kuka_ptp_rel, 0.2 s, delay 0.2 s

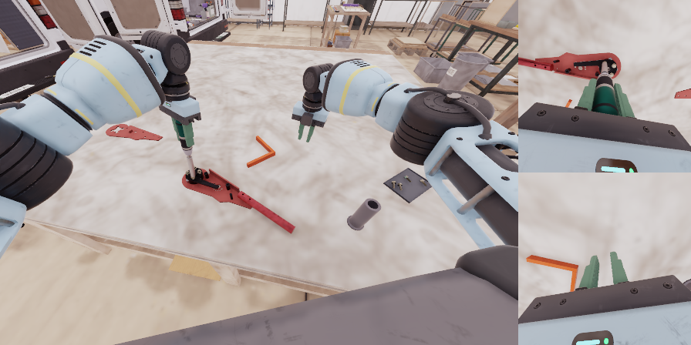R joints 121 20 -102 38 99 -84 -124, 696 -275 94, 0 0 -100, -62 -79 0, 22. L joints 121 9 -78 51 81 -108 -7, 638 126 185, -8 12 -99, 74 68 2, 30. Torso joints 361. Base. Head -10 49. Camera 207 -14 499, 64 -11 -76, -17 -98 0

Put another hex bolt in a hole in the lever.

L: PTP_REL {A1 -0.23, A2 -0.01, A3 -0.01, A4 -0.03, A5 -0.01, A6 0.00, A7 -0.02}
L: GRIP(0.0)
